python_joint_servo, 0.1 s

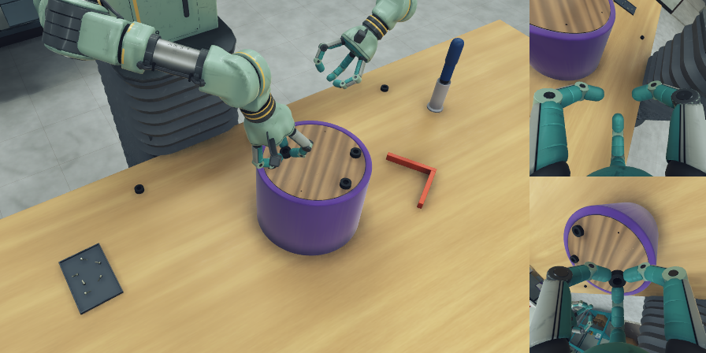R joints 116 9 -121 70 -60 68 -11, 581 43 264, 4 38 -92, -79 -55 -26, 19, tips 0 -18 131, 15 9 131, -15 9 132. L joints 91 83 -95 110 -64 78 -128, 379 294 215, 1 -79 -62, -50 -54 68, 44, tips 0 30 133, 26 -14 133, -26 -15 132. Torso joints 320. Base. Camera 1130 -340 973, -56 34 -76, 51 86 0
right.servo_j([2.032, 0.149, -2.110, 1.228, -1.041, 1.191, -0.194])
right.gripper.move(0.019)
right.move_thumb(0.000, -0.018, 0.131)
right.move_index(0.015, 0.009, 0.131)
right.move_middle(-0.015, 0.009, 0.132)
left.servo_j([1.588, 1.455, -1.657, 1.922, -1.116, 1.369, -2.235])
left.gripper.move(0.044)
left.move_thumb(0.000, 0.030, 0.133)
left.move_index(0.026, -0.014, 0.133)
left.move_middle(-0.026, -0.015, 0.132)
torso.move(0.320)
base.move(0.000, 0.000, 0.000)

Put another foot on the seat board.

right.servo_j([2.009, -0.089, -2.240, 0.875, -1.104, 1.472, -0.289])
right.gripper.move(0.005)
right.move_thumb(0.000, -0.016, 0.131)
right.move_index(0.009, 0.007, 0.128)
right.move_middle(-0.009, 0.006, 0.128)
left.servo_j([1.605, 1.512, -1.653, 1.889, -1.321, 1.530, -2.296])
left.move_thumb(0.000, 0.029, 0.133)
left.move_index(0.025, -0.014, 0.132)
left.move_middle(-0.026, -0.014, 0.133)
